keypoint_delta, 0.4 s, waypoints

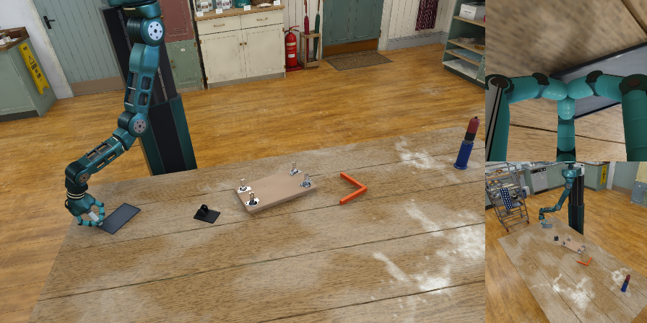R -651 855 915, 25 97 6, 94 -26 24, 1, tips 0 -7 136, 8 5 136, -8 5 136. Base. Camera 870, -6 56 82, 99 11 0

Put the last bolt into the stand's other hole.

R502506501505498501497500499t500501499i497498498m503498498 B500500500
